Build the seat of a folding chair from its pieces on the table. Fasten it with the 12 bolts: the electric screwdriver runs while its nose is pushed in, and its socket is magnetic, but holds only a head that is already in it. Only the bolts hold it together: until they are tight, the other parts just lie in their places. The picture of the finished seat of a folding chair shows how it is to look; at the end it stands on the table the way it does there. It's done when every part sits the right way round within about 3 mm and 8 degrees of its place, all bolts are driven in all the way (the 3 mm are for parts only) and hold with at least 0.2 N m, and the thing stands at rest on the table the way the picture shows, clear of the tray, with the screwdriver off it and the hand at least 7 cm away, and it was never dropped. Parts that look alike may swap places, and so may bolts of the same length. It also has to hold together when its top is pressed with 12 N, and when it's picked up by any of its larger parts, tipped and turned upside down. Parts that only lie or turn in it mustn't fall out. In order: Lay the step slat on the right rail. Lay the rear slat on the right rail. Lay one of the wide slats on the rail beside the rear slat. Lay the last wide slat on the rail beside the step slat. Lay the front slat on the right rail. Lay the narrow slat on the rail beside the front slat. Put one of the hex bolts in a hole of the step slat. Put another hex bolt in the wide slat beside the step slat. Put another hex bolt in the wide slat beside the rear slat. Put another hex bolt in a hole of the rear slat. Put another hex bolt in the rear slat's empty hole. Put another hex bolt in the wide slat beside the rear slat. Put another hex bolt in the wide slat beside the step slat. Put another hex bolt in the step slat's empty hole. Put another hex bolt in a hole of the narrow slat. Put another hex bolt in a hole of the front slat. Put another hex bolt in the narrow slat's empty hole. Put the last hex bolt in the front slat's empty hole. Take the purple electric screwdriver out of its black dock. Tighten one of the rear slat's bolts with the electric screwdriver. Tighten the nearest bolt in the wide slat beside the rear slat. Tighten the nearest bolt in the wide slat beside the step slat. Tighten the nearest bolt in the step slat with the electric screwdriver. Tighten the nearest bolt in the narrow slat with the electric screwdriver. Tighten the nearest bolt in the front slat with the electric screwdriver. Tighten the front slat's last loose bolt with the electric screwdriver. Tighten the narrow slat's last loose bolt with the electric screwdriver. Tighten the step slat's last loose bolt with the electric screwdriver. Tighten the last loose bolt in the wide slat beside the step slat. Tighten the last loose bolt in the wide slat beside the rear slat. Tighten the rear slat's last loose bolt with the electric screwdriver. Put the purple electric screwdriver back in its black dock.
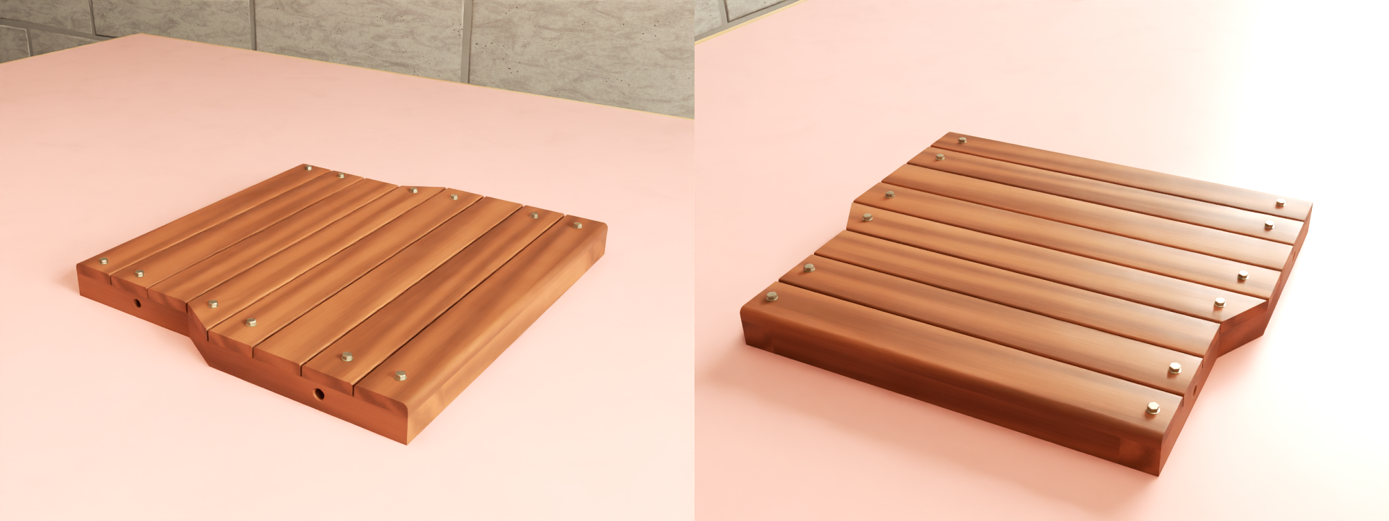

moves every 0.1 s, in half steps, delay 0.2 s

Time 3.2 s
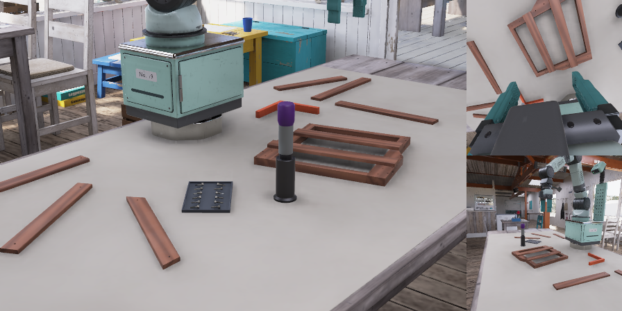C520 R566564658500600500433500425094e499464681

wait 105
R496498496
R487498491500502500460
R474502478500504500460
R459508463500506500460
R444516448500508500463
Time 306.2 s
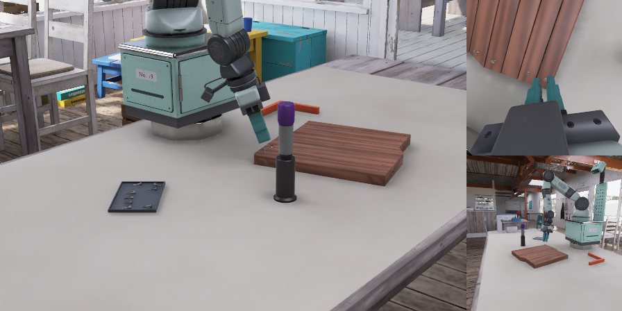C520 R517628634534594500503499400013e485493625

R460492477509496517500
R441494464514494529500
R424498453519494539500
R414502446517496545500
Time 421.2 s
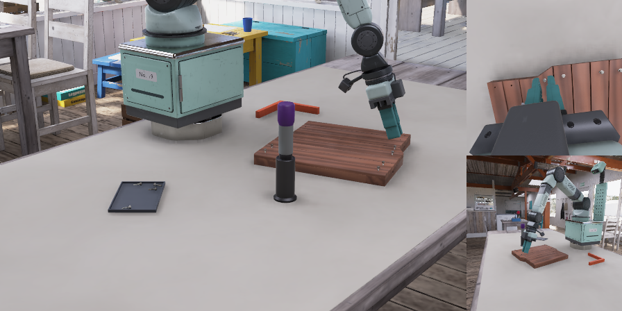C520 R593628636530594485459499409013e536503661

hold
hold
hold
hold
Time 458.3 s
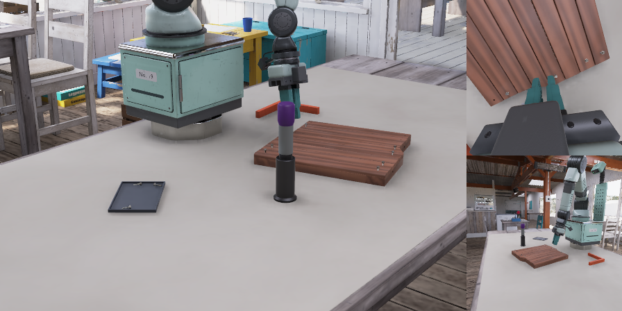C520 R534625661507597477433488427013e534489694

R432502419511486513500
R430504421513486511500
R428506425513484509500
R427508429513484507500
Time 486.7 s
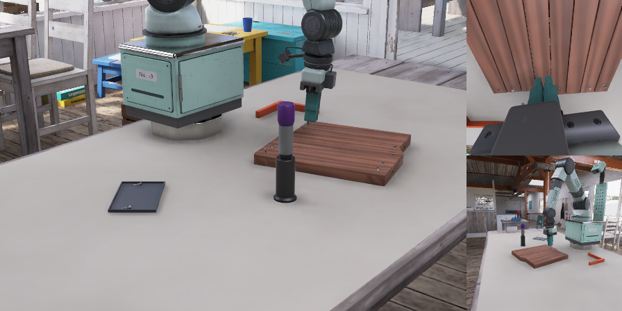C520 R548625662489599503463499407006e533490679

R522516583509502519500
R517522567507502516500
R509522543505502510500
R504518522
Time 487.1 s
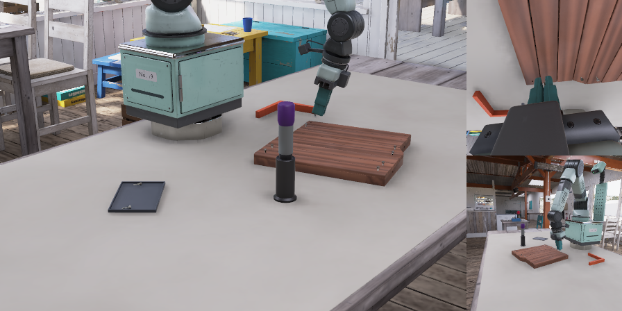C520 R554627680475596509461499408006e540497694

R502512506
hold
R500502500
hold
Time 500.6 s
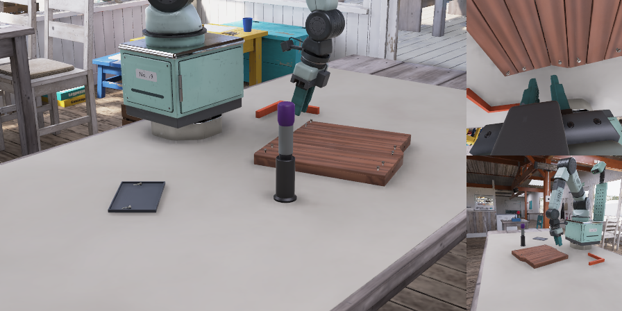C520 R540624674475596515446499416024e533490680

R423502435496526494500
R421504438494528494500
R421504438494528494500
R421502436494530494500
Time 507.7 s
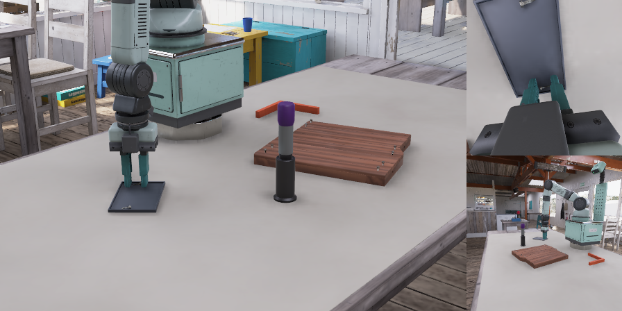C520 R447641599500600500400500505024e453503616

R500504498
R500504500
R500504500
R500500500
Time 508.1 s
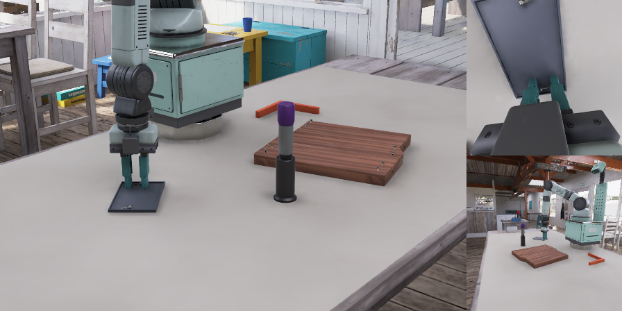C520 R447642599500600500400500505024e453503615

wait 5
R500500500500500500492
hold
hold
hold
hold
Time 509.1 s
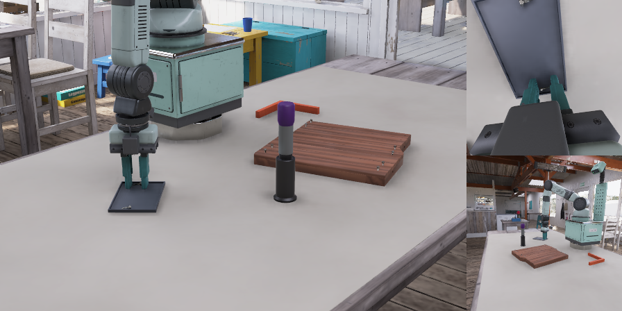C520 R447642599500600500400500505018e453503615

R500500496
R500500494
R499500490
R499498490
R499500490
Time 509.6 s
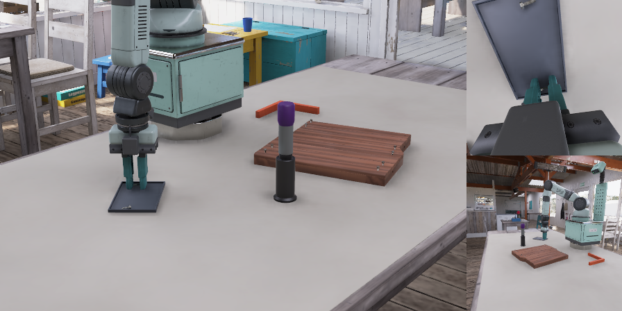C520 R447642599500600500400500505018e453504615

R499500490500500498506
hold
R500500498500500500500
hold
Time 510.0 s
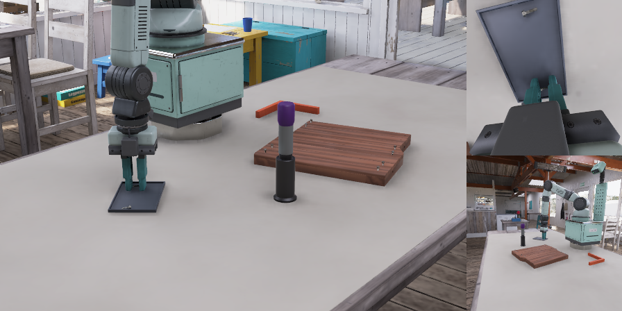C520 R447642597500600500400500505018e454504615

R500498500
R500490498
R500482496
R499474486
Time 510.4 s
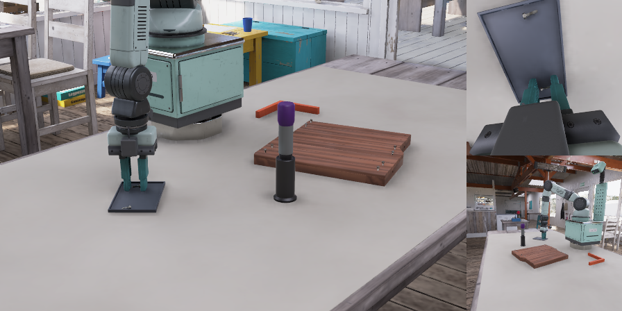C520 R447642596500600500400500505024e454504615

R500472476
R500474472
R498482478
R499490488
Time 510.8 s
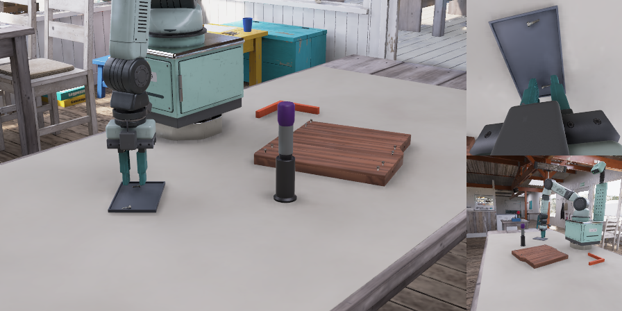C520 R447637594500600500400500505024e456500617

hold
hold
hold
hold
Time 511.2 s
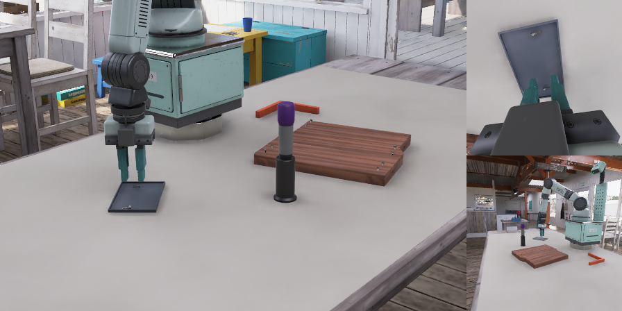C520 R447634591500600500400500505024e458499617

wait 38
R500498500500498500500
R500496500502496500500
R502494502506490500497
R505492508514478499500
R505492514522466500507
R505496516528454504500
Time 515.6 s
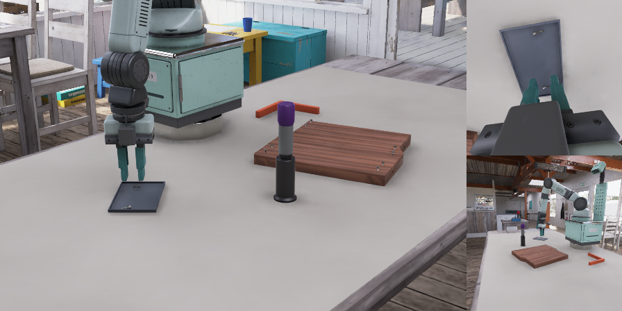C520 R447633591500600503400500499021e459499617

R505498518533446508500
R503500520535442513500
R501500518533442516500
R501500516532442520500
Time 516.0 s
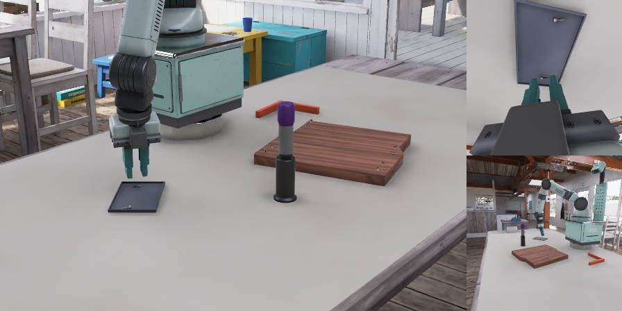C520 R448632594492597523406501465021e467502615

R501500514530442522500
R501500512528440526500
R499500510524442528500
R499500508518442531500
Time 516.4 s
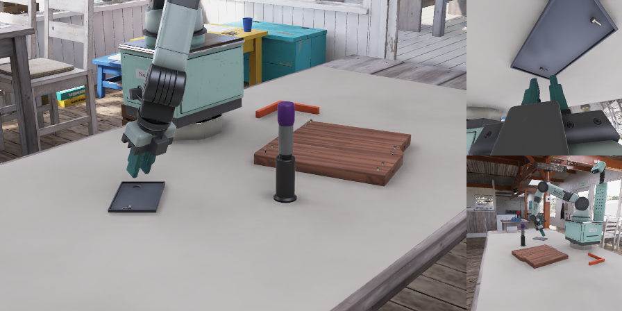C520 R448632598465587535430501428021e483510614

R498500506516440533500
R500500504512444533500
R502502504510448533500
R502508502506458526500
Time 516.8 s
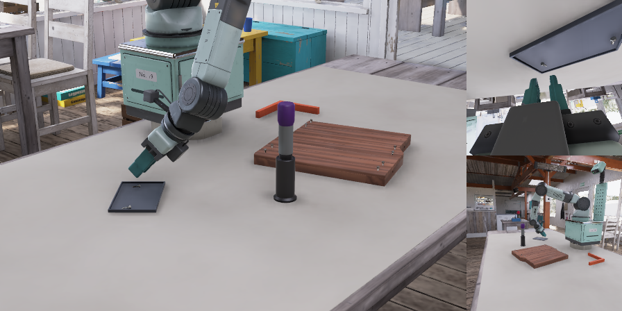C520 R447632599433571524467500406021e504518618

R504514500501470518500
R502516500501482510500
R500512500500492506500
R498506500
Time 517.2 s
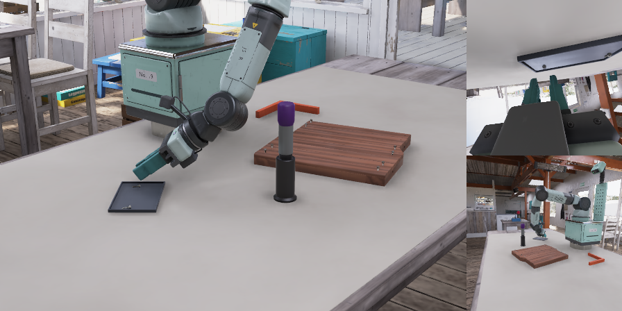C520 R448634599418557505494500400021e522529627

hold
hold
hold
hold
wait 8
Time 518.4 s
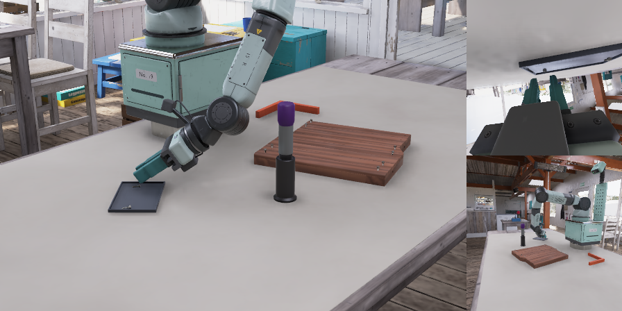C520 R448635599417556504495500400021e525533628

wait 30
R500502500500500500492
R496506498
R494508496
R494508496500498500500
R496510496
R496510498
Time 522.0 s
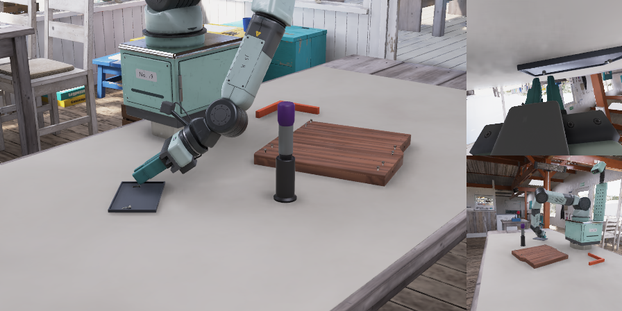C520 R447637599417556504495500400013e524534628

R496508498
R498506498
hold
R500502500
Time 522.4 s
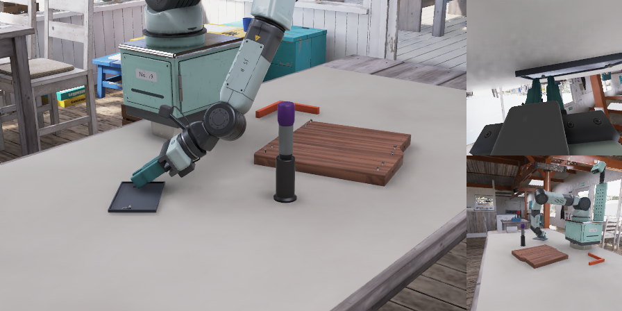C520 R446639598417556503496500400013e524536627

R500502500
R500504500
R500504500
R500500500
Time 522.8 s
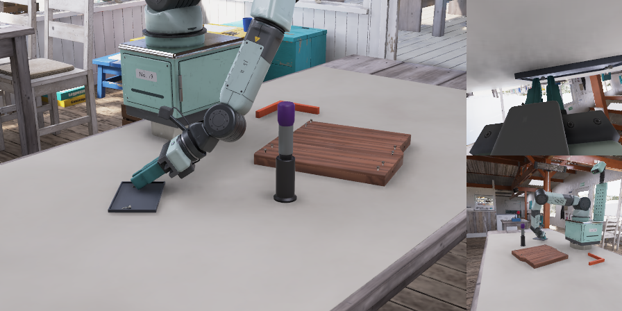C520 R446639598417556503496500400013e524536627

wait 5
R500500500500500500487
hold
hold
hold
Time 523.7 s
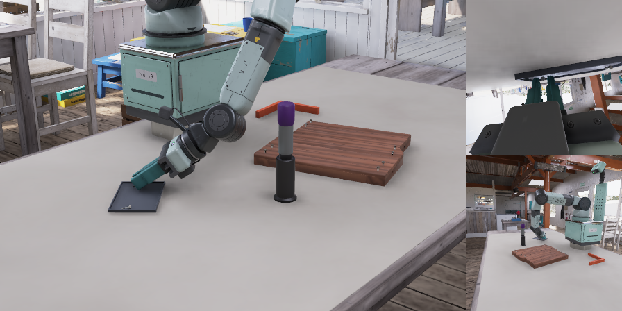C520 R446639598417556503496500400008e524536627

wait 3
R500496500
R500490500
R500482500
R498474500
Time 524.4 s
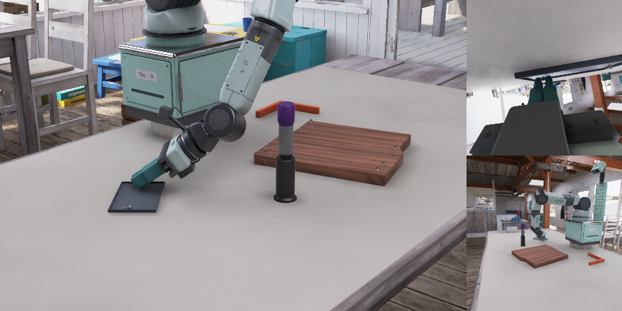C520 R446639598417556503496500400006e524536627

R498472498
R500478498
R500488500
R500496500
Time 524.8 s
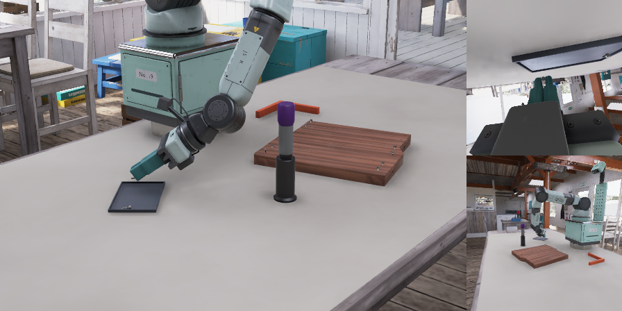C520 R446633598417556503496500400006e524532628

hold
hold
hold
hold
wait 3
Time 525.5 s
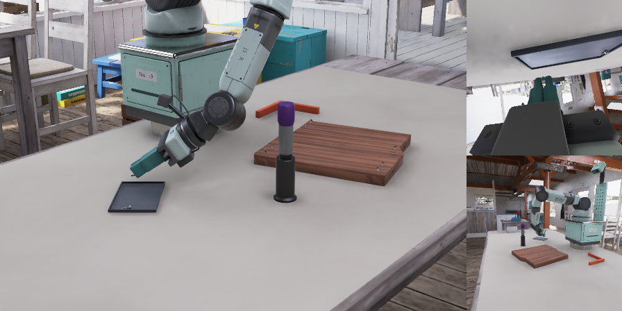C520 R446633598417556503496500400006e524530628

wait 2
R502498500
R506494502500500498500
R521488507500500494500
R541484513499502488500
R566482523499504482500
R584482530498504476500
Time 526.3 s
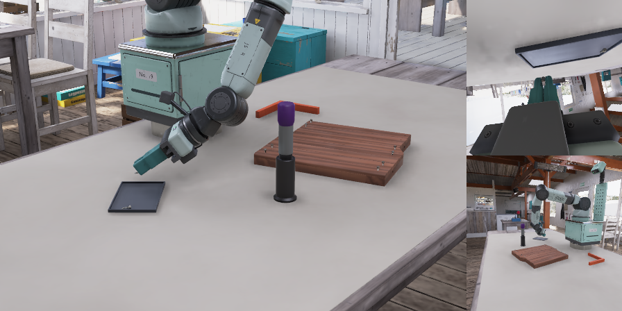C520 R449631599419559503496500400006e524528629

R595482533498506474500
R601482533498506470500
R603486533498506468500
R607488532498506468500
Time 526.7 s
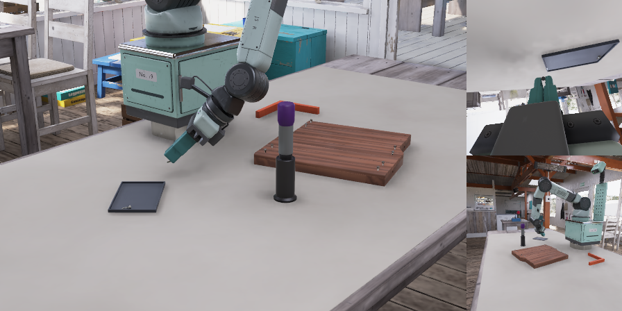C520 R467627605430571505493499400006e523513635

R606490530498508468500
R610492528498508468500
R610494526496506468500
R612496528496506468500
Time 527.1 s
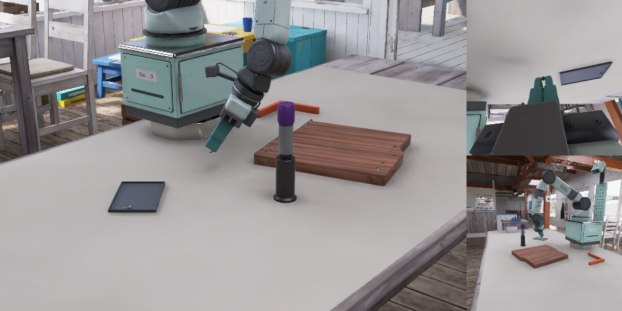C520 R487625611446584505489499401006e520500640

R606498526496506468500
R608500526496506468500
R606502526494506470500
R606502526494506472500
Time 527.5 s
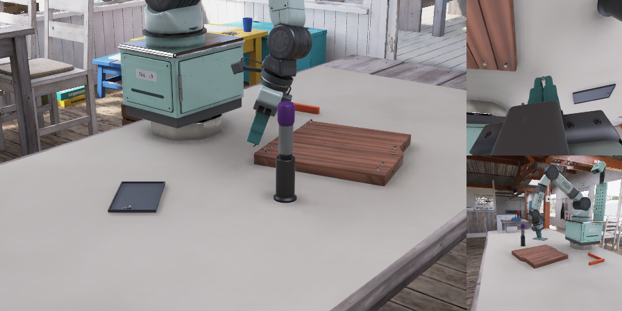C520 R510624617467594504485499401006e517493644

R610500528494506474500
R608498528494504476500
R609500532494504476500
R607502534496504476500
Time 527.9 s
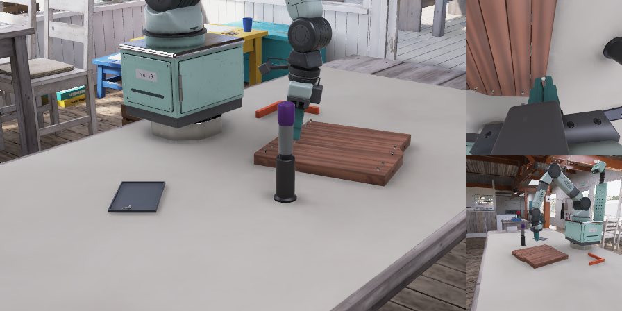C520 R536624624489599501480499402006e518491648

R605502534494504476500
R605500536494504478500
R603502537495504480500
R603506541495504480500
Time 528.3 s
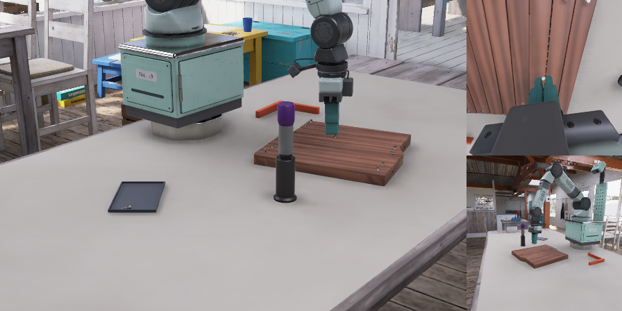C520 R558624632505600497477498403006e523492653

R598508545495504480500
R598508549495504480500
R594512549495504482500
R594514547495504484500
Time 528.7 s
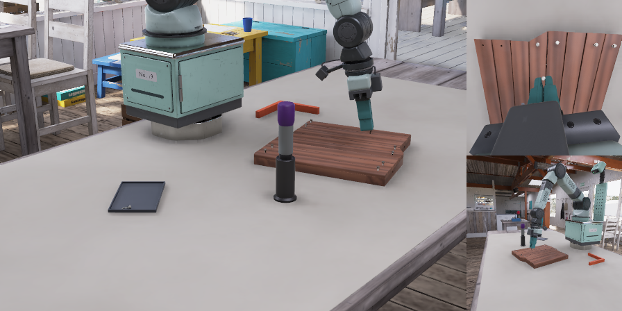C520 R579625641519598493474498404006e531496661

R577516538495502486500
R558518532497502488500
R538518519497502492500
R517516509
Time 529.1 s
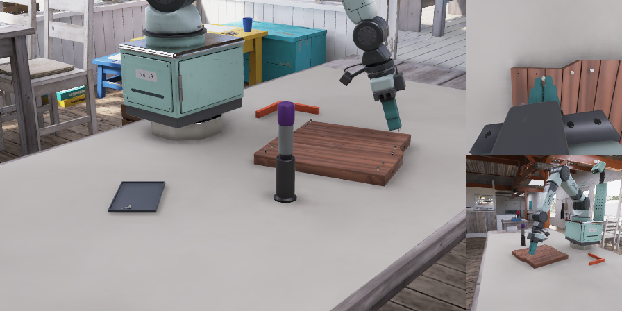C520 R598628650529595489471498404006e539502671

R506510502
hold
hold
hold
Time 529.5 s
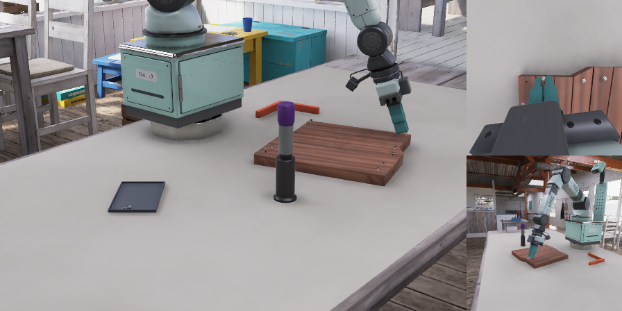C520 R601631652531594488470498405006e542506674

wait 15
R496504502
R492506503500498500500
R490506503
R492506503
R492506503
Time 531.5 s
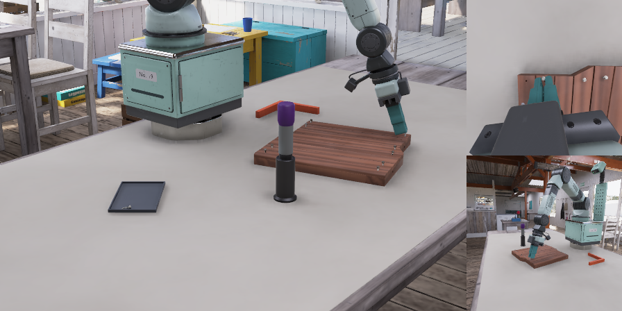C520 R600632652531594488471498404006e542506674

R494506500
R496506500
hold
R500502500
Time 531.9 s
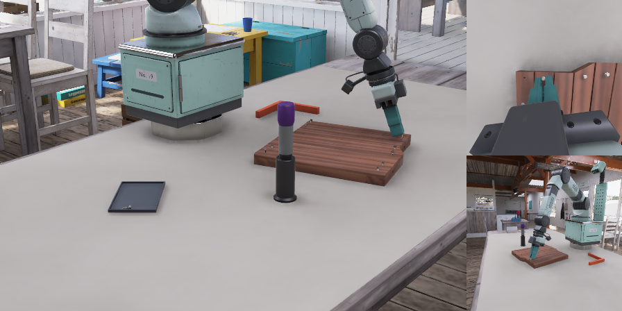C520 R599633653531594489471498404006e542507673

R500502500
R500504500
R500504500
hold
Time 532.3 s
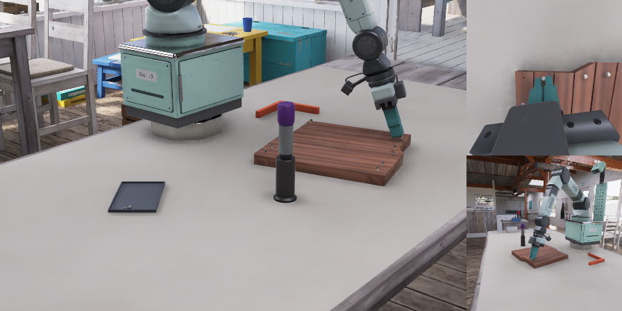C520 R599634653531594489471498404006e543507673

R500502500
hold
R500502500
R498504500
